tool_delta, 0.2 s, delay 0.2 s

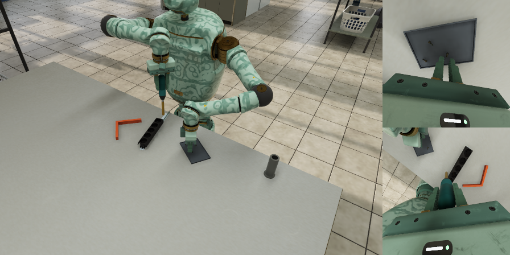R -112 585 999, 0 100 0, -92 0 -39, 32. L 17 834 871, -1 100 -1, 3 -1 -100, 13. Base. Camera 866, 2 63 77, 100 -3 0

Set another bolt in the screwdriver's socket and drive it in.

R500500499500500500490 L500500504500500499500
